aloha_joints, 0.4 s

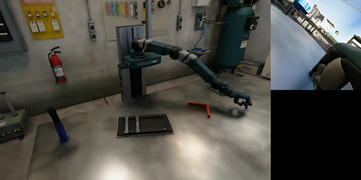R joints -30 91 37 -11 0, 783 427 10, 39 22 -89, 78 44 45, 0, tips 21 44 80, 17 48 125, 6 44 74. Torso joints 645. Base. Camera 1212 -543 600, -81 35 -47, 42 91 -5
[-0.515, 1.580, 0.638, -0.190, 0.003, 0.00, 0.021, 0.044, 0.080, 0.017, 0.048, 0.125, 0.006, 0.044, 0.074, 0.645, 0.000, 0.000, 0.000]

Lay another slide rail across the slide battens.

[-0.468, 1.650, 0.493, -0.123, 0.003, 0.00, 0.021, 0.044, 0.081, 0.017, 0.048, 0.125, 0.006, 0.044, 0.074, 0.645, 0.000, 0.000, 0.000]
